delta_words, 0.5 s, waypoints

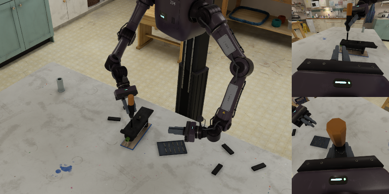R -61 1118 1343, 31 64 -71, -92 0 -40, 28. L 138 1164 1250, -97 10 20, 21 10 97, 10. Base. Camera 1332, 1 61 79, 100 -1 0

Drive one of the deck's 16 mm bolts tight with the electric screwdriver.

R right 1 down 5 away 1 tipaway 0 close 28 L right 0 tipaway 0 B500500500
